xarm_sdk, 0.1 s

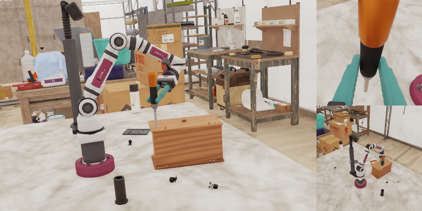R 251 -167 316, -65 -60 -46, -68 74 0, 29. Camera -60 -1504 608, 23 95 -22, 96 -25 -8
arm.set_servo_cartesian([251.2, -166.6, 316.2, -179.6, -62.8, -137.9])
arm.set_gripper_position(312)

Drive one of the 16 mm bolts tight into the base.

arm.set_servo_cartesian([283.8, -138.4, 321.8, -179.4, -62.3, -130.4])
arm.set_gripper_position(0)
